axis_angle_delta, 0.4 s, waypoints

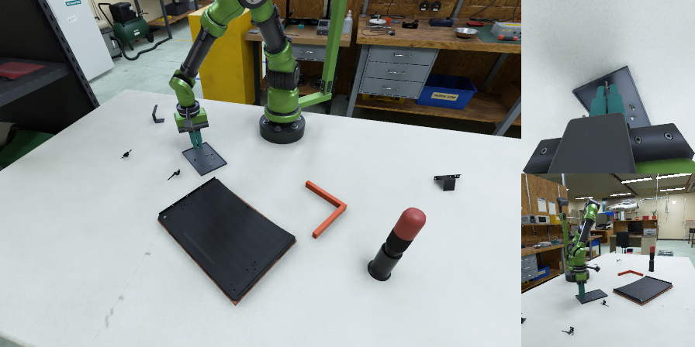R -44 -315 26, 0 0 -100, 12 99 0, 6. Camera 678 -441 542, -65 33 -69, 47 88 -2

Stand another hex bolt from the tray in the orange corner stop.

position: 10.1 2.6 3.9; rotation: -0.11 -0.74 0.67 22.9; gripper: 0.7
